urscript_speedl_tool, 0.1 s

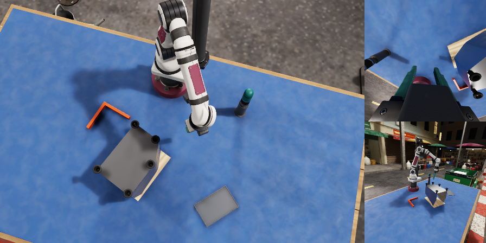R 37 1093 325, -6 99 15, -93 1 -38, 46. Camera 1307, -1 95 30, 100 1 0

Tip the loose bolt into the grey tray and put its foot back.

speedl(in_tool([-0.005, 0.086, -0.014, 0.14, -0.31, 0.65]), a=5)
rq_move(108)
